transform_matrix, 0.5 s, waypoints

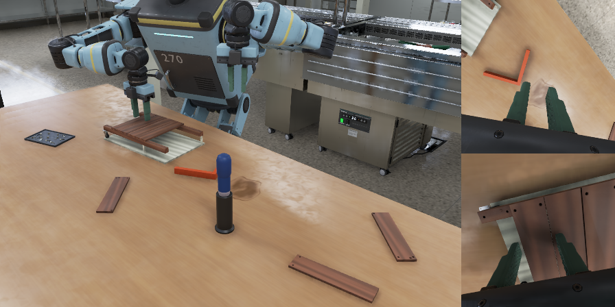R 369 -25 70, -1 0 -100, 20 98 0, 50. L 437 392 252, 0 0 -100, -25 97 0, 24. Base. Camera 1501 903 619, -80 -40 -44, -45 89 0
right matrix: -0.980 0.200 -0.008 0.369 0.200 0.980 -0.001 -0.025 0.008 -0.003 -1.000 0.070; gripper: 0.050
left matrix: -0.969 -0.248 -0.004 0.437 -0.248 0.969 -0.003 0.392 0.004 -0.002 -1.000 0.252; gripper: 0.024
base: 0.000 0.000 0.000

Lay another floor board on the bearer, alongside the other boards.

right matrix: -0.980 0.200 -0.009 0.369 0.200 0.980 -0.002 -0.027 0.008 -0.003 -1.000 0.075; gripper: 0.024
